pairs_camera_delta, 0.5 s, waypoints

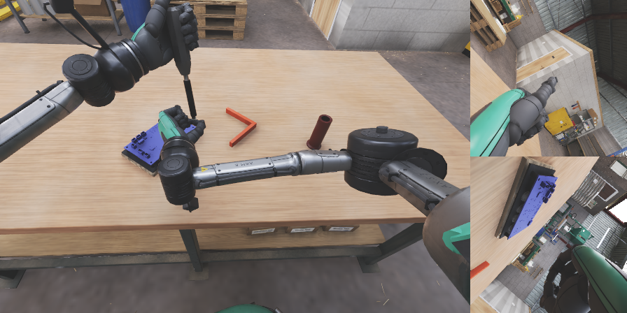R -93 -92 527, 46 -59 66, -89 -25 39, 0, tips 18 40 106, 19 54 107, 7 45 63, -10 43 56, -22 42 51. L -51 -247 385, 97 -23 -5, 14 74 -65, 0, tips 66 -95 80, 21 -43 79, 5 -39 75, -11 -37 73, -29 -46 75. Base. Head -18 42. Camera 517, 4 -65 -76

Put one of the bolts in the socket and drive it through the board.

R: position x=+1 y=-4 z=-4 rotation rx=+0.9 ry=-1.5 rz=-3.0 thumb thumb_x=+1 thumb_y=+12 thumb_z=-7 index index_x=+3 index_y=-13 index_z=-9 middle middle_x=+0 middle_y=-1 middle_z=+1 ring ring_x=+0 ring_y=+0 ring_z=+0 little little_x=+0 little_y=+0 little_z=+0 | L: position x=+0 y=+0 z=-1 rotation rx=+0.0 ry=-0.2 rz=+0.2 grip=+1 thumb thumb_x=-1 thumb_y=+0 thumb_z=+0 index index_x=+0 index_y=-1 index_z=-3 middle middle_x=+0 middle_y=-1 middle_z=-4 ring ring_x=+0 ring_y=+0 ring_z=-4 little little_x=+0 little_y=+0 little_z=-1
